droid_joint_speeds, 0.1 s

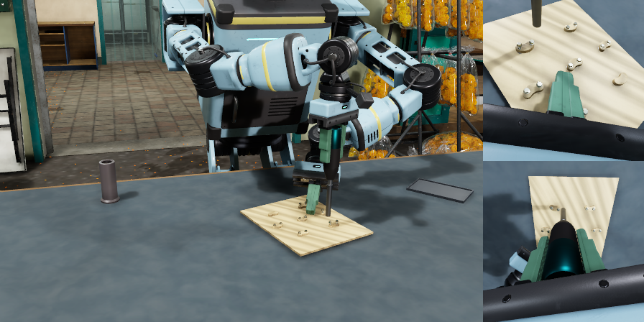R joints 105 1 -67 57 69 -103 21, 600 -13 181, -1 0 -100, 50 -86 0, 35. L joints 96 21 -112 105 0 -56 -85, 520 -21 22, 72 -41 -56, -50 -87 0, 0. Torso joints 413. Base. Camera 1534 -445 513, -92 23 -32, 24 97 0

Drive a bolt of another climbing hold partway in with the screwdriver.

[0.00, -0.02, 0.00, -0.03, -0.01, 0.01, -0.01, 0.77, 0.00, 0.00, 0.00, 0.00, 0.00, 0.00, 0.00, 1.00, 0.000, 0.000, 0.000, 0.00]
